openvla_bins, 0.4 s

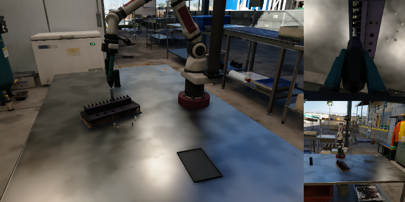R -203 -132 1003, -15 94 31, 49 34 -80, 33. Camera 480, -2 -92 -40

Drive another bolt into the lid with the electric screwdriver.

128 129 129 128 128 128 0
